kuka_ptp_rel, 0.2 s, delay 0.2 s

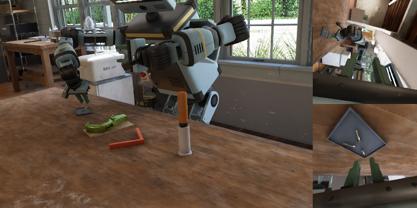R joints 130 37 -122 101 -71 91 27, 418 -265 814, -46 -26 -85, 49 -87 0, 23. L joints 145 60 -124 88 18 68 -12, 534 224 1103, -2 -100 0, 0 0 100, 38. Torso joints 362. Base. Camera 1262 1144 1264, -67 -68 -30, -70 71 -7

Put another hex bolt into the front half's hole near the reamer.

R: PTP_REL {A1 -1.46, A2 -0.19, A3 -0.35, A4 -0.44, A5 -1.09, A6 -1.12, A7 -0.01}
R: GRIP(15.2)
